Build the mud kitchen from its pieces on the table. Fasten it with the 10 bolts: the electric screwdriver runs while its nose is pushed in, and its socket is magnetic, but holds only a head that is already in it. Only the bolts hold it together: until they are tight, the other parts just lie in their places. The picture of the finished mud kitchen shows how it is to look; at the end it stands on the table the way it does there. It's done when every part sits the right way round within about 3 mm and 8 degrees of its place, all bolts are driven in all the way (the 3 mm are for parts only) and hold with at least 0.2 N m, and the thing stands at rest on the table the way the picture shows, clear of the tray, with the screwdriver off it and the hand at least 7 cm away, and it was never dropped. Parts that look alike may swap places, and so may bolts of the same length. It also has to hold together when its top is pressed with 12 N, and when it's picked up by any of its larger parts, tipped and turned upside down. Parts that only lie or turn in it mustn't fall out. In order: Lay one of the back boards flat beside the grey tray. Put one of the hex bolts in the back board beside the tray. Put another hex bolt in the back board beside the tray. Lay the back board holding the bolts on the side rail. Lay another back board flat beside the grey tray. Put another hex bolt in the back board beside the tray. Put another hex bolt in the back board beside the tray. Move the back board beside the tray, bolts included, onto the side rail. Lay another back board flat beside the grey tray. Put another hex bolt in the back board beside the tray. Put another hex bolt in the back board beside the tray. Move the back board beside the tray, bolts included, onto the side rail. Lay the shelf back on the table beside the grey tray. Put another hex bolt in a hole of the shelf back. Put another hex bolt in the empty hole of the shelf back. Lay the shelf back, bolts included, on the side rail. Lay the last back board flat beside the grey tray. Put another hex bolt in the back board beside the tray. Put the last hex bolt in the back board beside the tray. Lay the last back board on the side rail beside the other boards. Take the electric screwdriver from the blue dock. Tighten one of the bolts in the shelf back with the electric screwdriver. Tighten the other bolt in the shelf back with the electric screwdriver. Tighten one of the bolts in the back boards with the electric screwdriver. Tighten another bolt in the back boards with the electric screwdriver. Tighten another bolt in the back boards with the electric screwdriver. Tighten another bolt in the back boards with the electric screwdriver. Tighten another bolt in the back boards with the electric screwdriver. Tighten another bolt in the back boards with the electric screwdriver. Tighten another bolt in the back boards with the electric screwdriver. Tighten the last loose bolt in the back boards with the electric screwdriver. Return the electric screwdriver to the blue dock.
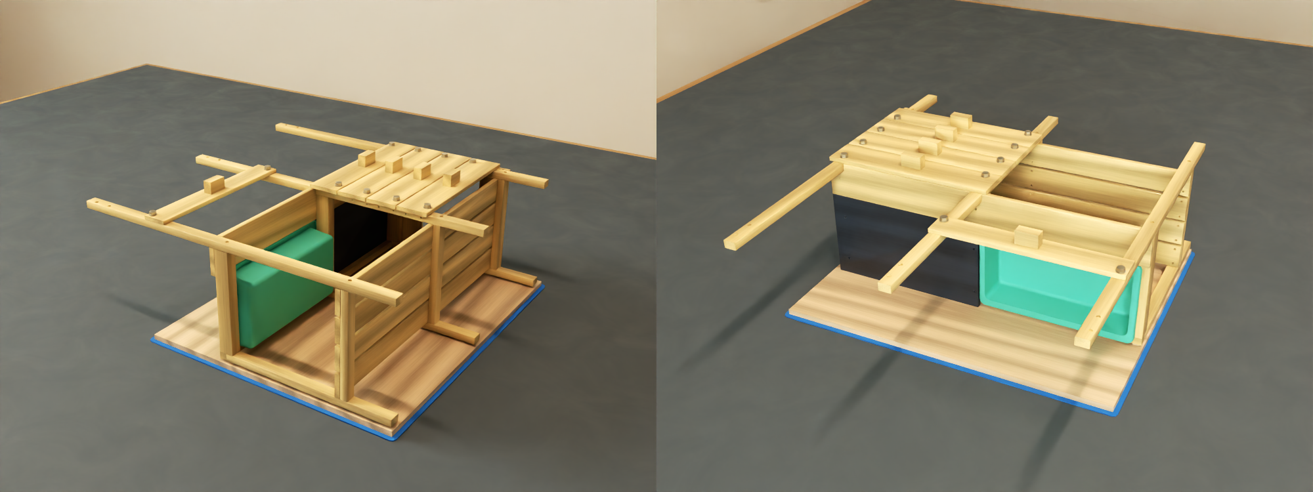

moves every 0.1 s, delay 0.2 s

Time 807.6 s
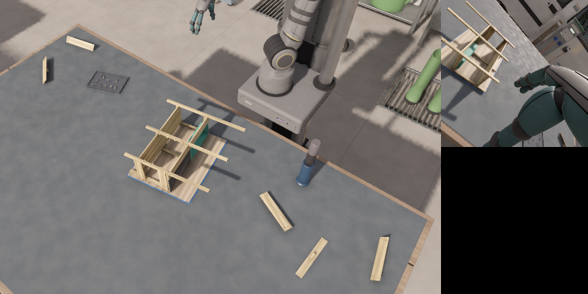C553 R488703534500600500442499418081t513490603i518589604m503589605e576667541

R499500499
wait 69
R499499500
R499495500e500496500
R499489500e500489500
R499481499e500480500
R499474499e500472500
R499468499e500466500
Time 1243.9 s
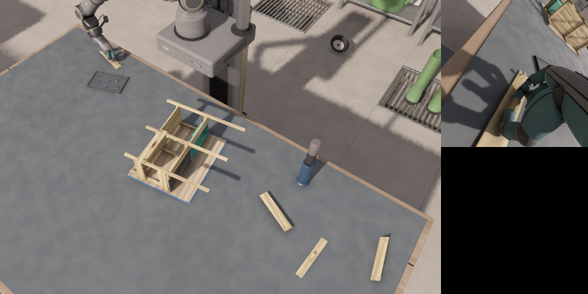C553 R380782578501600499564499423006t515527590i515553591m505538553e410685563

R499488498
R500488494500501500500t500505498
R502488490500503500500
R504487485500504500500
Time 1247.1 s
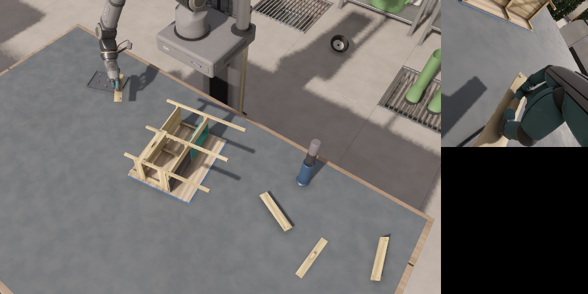C553 R401771524499600499515499401006t515527590i515553592m505538553e435658542

R507500477500507501500
R508500477500506500500
R509499477499506500500
R509498477499506500500
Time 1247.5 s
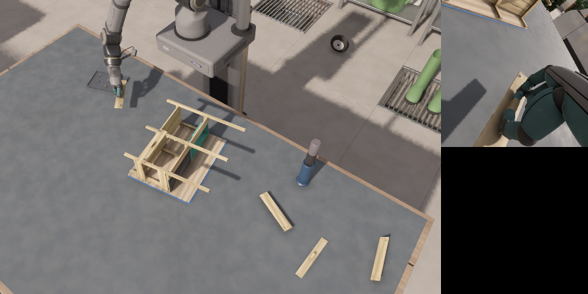C553 R405771515499600499505499400006t515527590i515553592m505538553e439656540

R509497477499506500500
R508497478500506500500
R508496478500506501500
R507496478500506501500
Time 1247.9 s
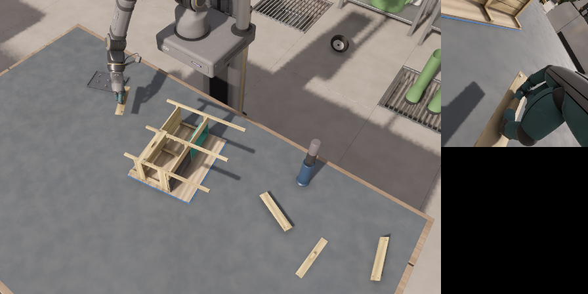C553 R408771506499600498497498400006t515527591i515553592m505538553e442655539

R507497478500506500500
R507497477499506500500
R507496477499506500500
R507495477500506501500
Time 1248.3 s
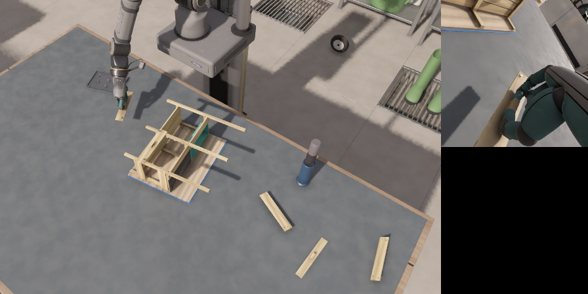C553 R411770498498600499489498401006t515527591i515553592m505538553e446654537

R507494477500506501500
R506494476500505500500
R506494476499505500500
R506494477499505500500
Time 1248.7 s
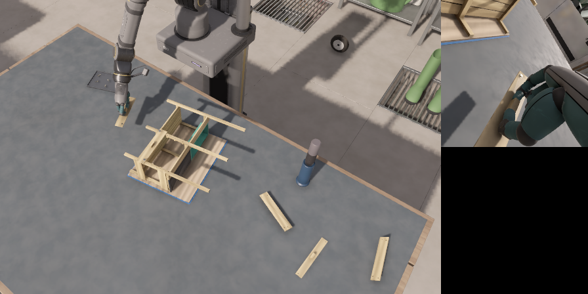C553 R414768490497600499482498402006t515527591i515553592m505538553e450653536

R507493478499506501500
R507491478500506501500
R506490479500505500500
R505489479500505500500
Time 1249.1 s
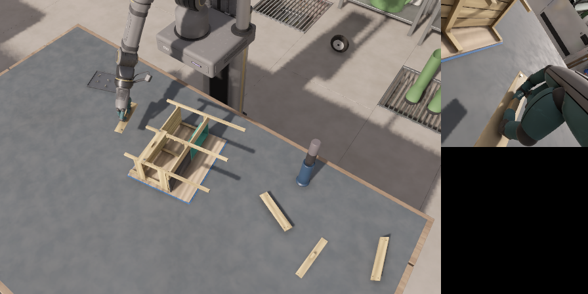C553 R417766481497600498475497403006t515527591i515553592m505538553e453653534

R504488479499505500500
R506487478499505501500
R506487479499504500500
R506487481500504500500
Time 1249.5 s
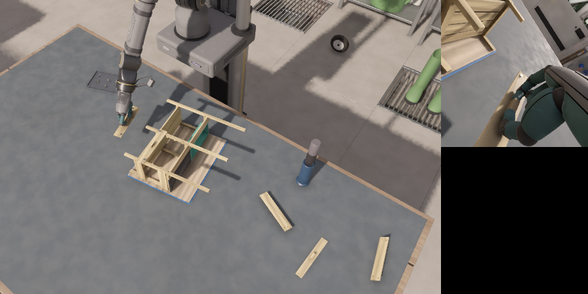C553 R419762473497600498469497405006t515527591i515553592m505538553e456652534

R504486482500504500500
R504485482500504501500
R504484482500504501500
R504484483
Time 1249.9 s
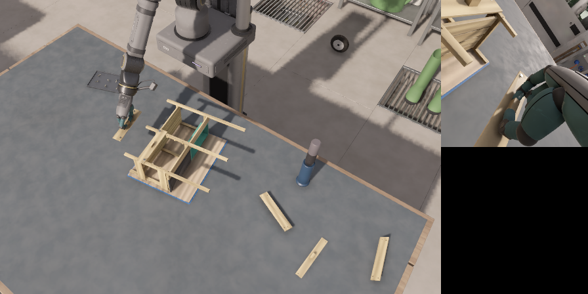C553 R422758466497600498463497407006t515527591i515553592m505538553e458651534

R504483484500503500500
R504483485499503500500
R507483486499503500500
R510483486500502500500
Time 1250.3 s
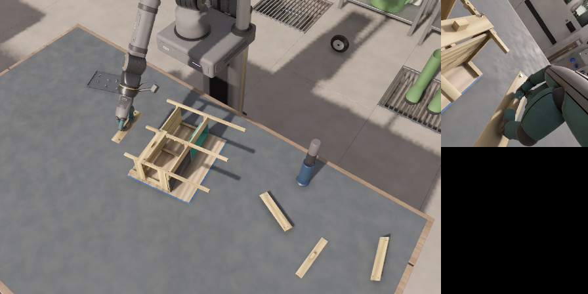C553 R424752460496600498460497409005t515527591i515553592m505538553e458651535

R511483486
R512484486500501500500
R513486486500501500500
R515490486500501499500e501501499
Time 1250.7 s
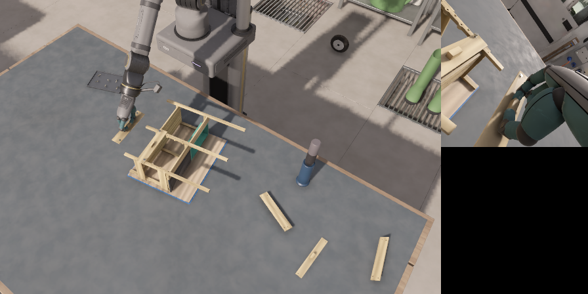C553 R427746454496600498457496410005t515527591i515553592m505538553e459649535

R516494486
R516496487500501498500
R518496488
R519497488
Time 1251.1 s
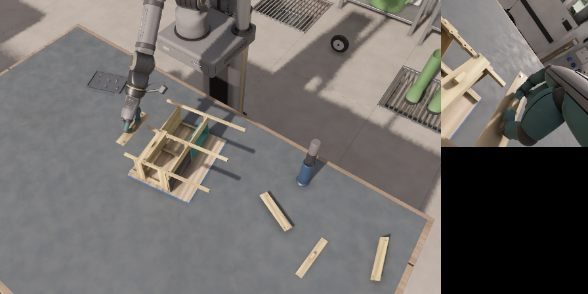C553 R433742449496600498456497410005t515527591i515553592m505538553e460650535

R519498489501500499500
R514499492
hold
hold
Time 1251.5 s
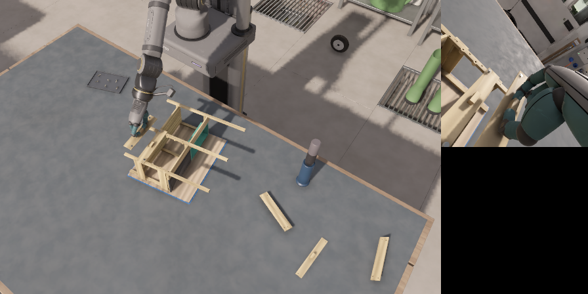C553 R439741445498600498455498411005t515527591i515553592m505538553e463651533

hold
hold
hold
R504500498
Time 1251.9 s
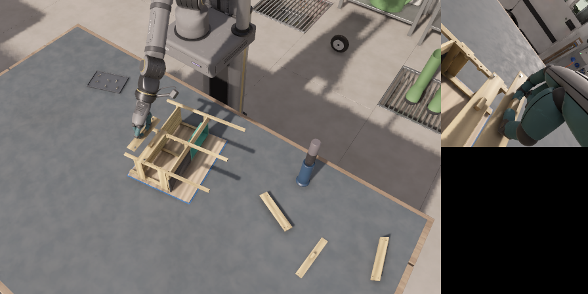C553 R442741444498600499455499411005t515527591i515553592m505538553e463651533

R510500494500500499500
R516501491
R517502489
R518505490501500499500i501494497
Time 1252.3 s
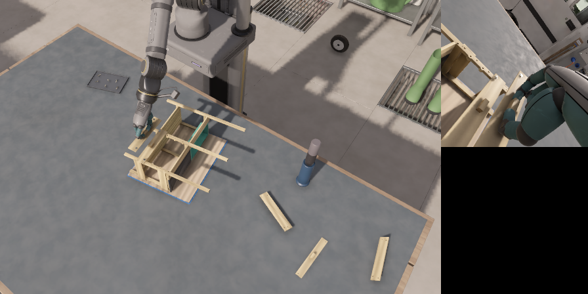C553 R444741443499600500455499411005t515527591i515553592m505538553e464651532

R517508490
R515512491
R511513492
R507512495
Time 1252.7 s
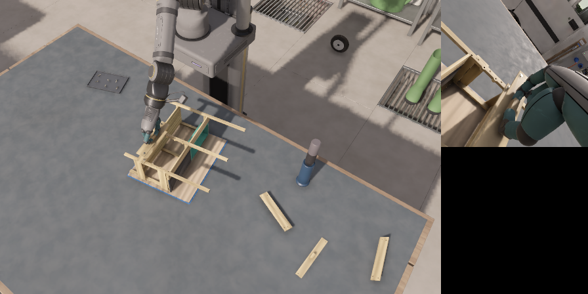C553 R450742440500600500455500411005t515527591i515553592m505538553e466654529

R503509498
R499506500
hold
hold
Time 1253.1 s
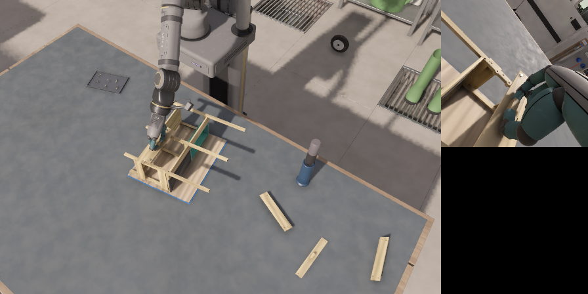C553 R454747437500600501455501411005t515527591i515553592m505538553e468657526

hold
hold
hold
hold
